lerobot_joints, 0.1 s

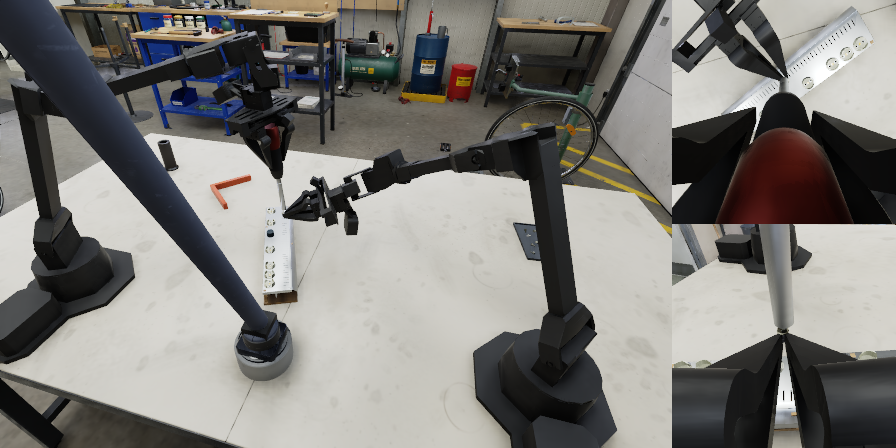R joints 51 29 95 84 56 65, 266 49 123, -37 85 -37, 92 39 -2, 2. L joints 63 17 60 1 99 134, 261 66 262, 3 -7 -100, -94 33 -5, 34. Camera -310 -211 571, 77 20 -60, 26 -97 1
{"right_j1.pos": 50.8, "right_j2.pos": 28.5, "right_j3.pos": 94.7, "right_j4.pos": 84.5, "right_j5.pos": 56.1, "right_j6.pos": 65.1, "right_grip.pos": 3, "left_j1.pos": 63.3, "left_j2.pos": 16.9, "left_j3.pos": 60.1, "left_j4.pos": 0.5, "left_j5.pos": 98.8, "left_j6.pos": 134.2, "left_grip.pos": 52}

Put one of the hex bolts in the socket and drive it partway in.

{"right_j1.pos": 50.8, "right_j2.pos": 28.2, "right_j3.pos": 94.5, "right_j4.pos": 84.1, "right_j5.pos": 56.1, "right_j6.pos": 65.7, "right_grip.pos": 0, "left_j1.pos": 63.3, "left_j2.pos": 16.9, "left_j3.pos": 60.1, "left_j4.pos": 0.5, "left_j5.pos": 99.0, "left_j6.pos": 134.2, "left_grip.pos": 37}
